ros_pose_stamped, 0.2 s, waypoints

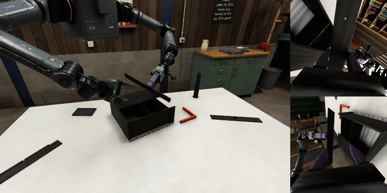R 409 -151 278, 1 89 -45, 0 -45 -89, 68. L 430 10 255, -5 -84 -54, 37 -52 77, 53. Base. Camera 866 -586 581, -55 69 -46, 79 61 -2
right_pose: {position: {x: 0.4088, y: -0.1511, z: 0.2778}, orientation: {x: -0.852, y: 0.002, z: -0.004, w: 0.524}}
right_gripper: {position: 0.0681}
left_pose: {position: {x: 0.4296, y: 0.0104, z: 0.2550}, orientation: {x: 0.864, y: 0.156, z: -0.113, w: 0.464}}
left_gripper: {position: 0.0534}
base: {forward: 0.0000, left: 0.0000, turn_left: 0.000}

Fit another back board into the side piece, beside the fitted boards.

right_pose: {position: {x: 0.4093, y: -0.1976, z: 0.2606}, orientation: {x: -0.916, y: 0.001, z: -0.004, w: 0.402}}
left_pose: {position: {x: 0.4225, y: 0.0119, z: 0.2416}, orientation: {x: 0.889, y: 0.223, z: -0.132, w: 0.378}}
left_gripper: {position: 0.0421}
base: {forward: 0.0000, left: 0.0002, turn_left: 0.000}
